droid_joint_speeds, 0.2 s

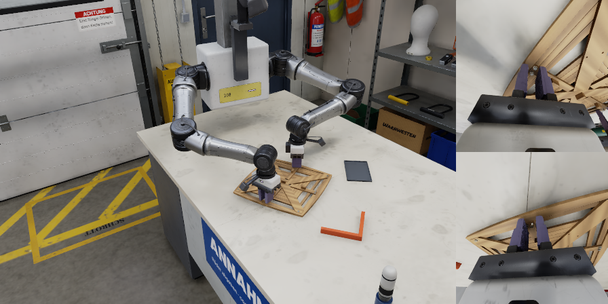R joints 75 22 -86 72 -103 85 -66, 617 -110 30, 0 0 -100, -89 -45 0, 18. L joints 77 33 -95 110 76 -83 139, 455 105 31, 0 0 -100, 87 -49 -1, 17. Torso joints 230. Base. Camera 1651 -568 896, -82 26 -51, 33 94 -6

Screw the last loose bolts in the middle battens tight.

[0.06, 0.00, -0.13, -0.02, 0.09, -0.09, -2.14, 0.81, -0.06, 0.00, 0.07, -0.02, -0.04, -0.04, 1.36, 0.82, 0.009, 0.000, 0.000, 0.00]
